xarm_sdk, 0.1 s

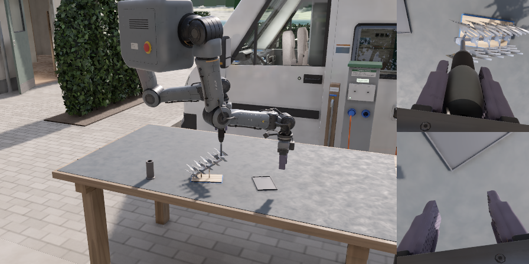R 436 -351 130, 0 0 -100, 88 48 0, 60. L 302 -75 279, 0 1 -100, -63 78 0, 37. Base. Camera -932 -1284 820, 63 71 -31, 74 -67 -1
right.set_servo_cartesian([436.1, -350.6, 129.7, -179.8, 0.0, 118.9])
right.set_gripper_position(542)
left.set_servo_cartesian([301.6, -75.0, 278.5, 179.7, 0.2, -140.9])
left.set_gripper_position(335)
base.move(0.0, 0.0, 0.0)

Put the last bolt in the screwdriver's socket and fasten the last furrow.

right.set_servo_cartesian([435.9, -350.2, 129.6, -179.8, 0.0, 118.9])
left.set_servo_cartesian([301.2, -74.1, 273.5, 179.8, 0.4, -140.8])
left.set_gripper_position(0)
base.move(0.0, -0.1, 0.0)
